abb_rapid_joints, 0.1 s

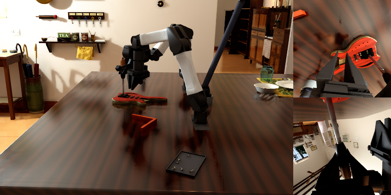R joints 29 4 130 -35 73 -2, 463 -26 922, 69 71 -15, -71 70 1, 27. L joints 37 23 79 76 90 -107, 402 95 871, 3 -1 -100, 59 -81 3, 24. Camera 263 1599 1262, 4 -96 -28, -100 -4 1
T_ROB_R: MoveAbsJ [28.6,4.1,129.9,-35.2,73.4,-2.2], vmax, fine, tool0;
T_ROB_R: g_MoveTo 27.4;
T_ROB_L: MoveAbsJ [37.1,23.2,79.0,76.0,90.3,-106.7], vmax, fine, tool0;
T_ROB_L: g_MoveTo 24.1;

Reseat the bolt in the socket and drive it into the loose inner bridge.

T_ROB_R: g_MoveTo 17.4;
T_ROB_L: g_MoveTo 24.4;
